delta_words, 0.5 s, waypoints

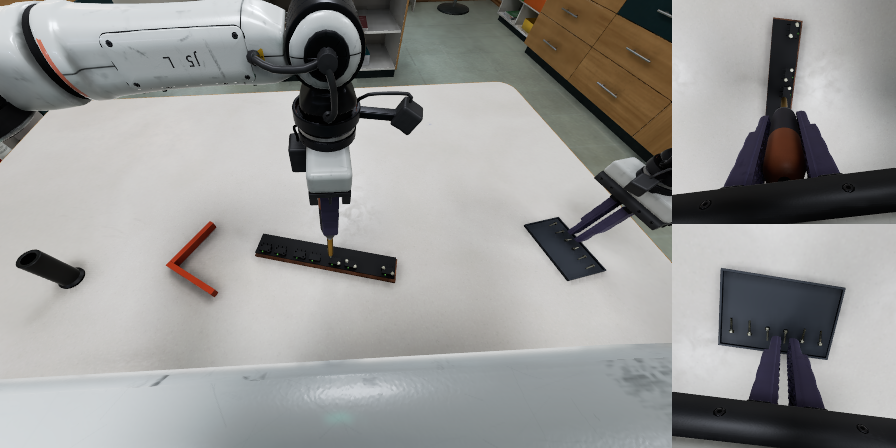R 553 489 303, 0 100 0, -24 0 97, 9. L -10 347 245, 0 100 0, 5 0 -100, 32. Base. Camera 522, 0 83 56, 100 0 0

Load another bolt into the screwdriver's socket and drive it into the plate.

R right 0 open 1 L left 1 down 2 close 10 B500500500
